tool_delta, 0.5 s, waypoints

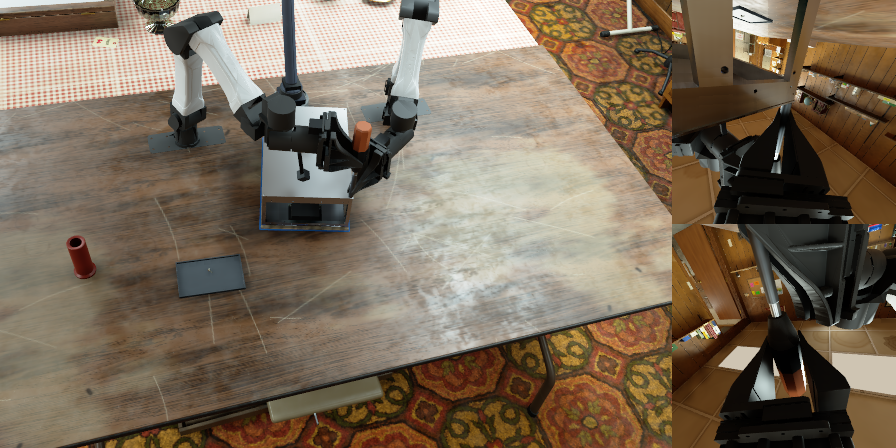R 144 1066 1043, 100 1 -2, 2 1 100, 36. L 145 1170 1045, -63 10 -77, 77 0 -63, 9. Camera 2071, 7 78 63, 100 -9 0

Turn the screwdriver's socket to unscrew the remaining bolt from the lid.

R500500500500500500490 L500499500472501497491
